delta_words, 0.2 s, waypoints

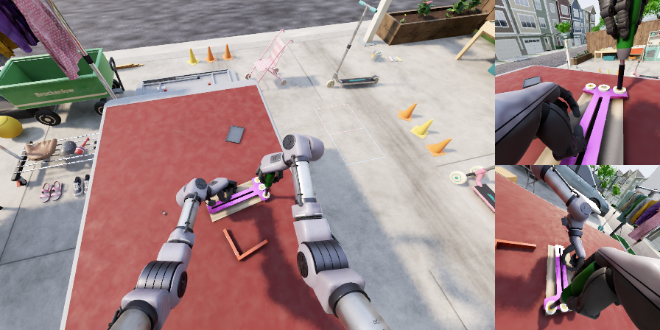R 81 701 370, -2 100 -4, -99 -1 14, 23, tips 15 26 124, 22 64 126, 5 64 125, -11 40 59, -27 38 54. L -66 846 372, 50 86 -10, -40 13 -90, 5, tips 16 -32 108, 22 -61 110, 5 -44 74, -11 -40 66, -27 -38 60. Base. Head 0 58. Camera 1627, 0 85 53, 100 0 0

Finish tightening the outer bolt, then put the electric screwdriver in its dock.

R right 0 tipaway 0 close 15t503532488i499482494m500483493r500502497l500502497 L right 0 tipaway 0 open 1t499500500i500500500m500500500r500500500l500500500 B501500500 E501500
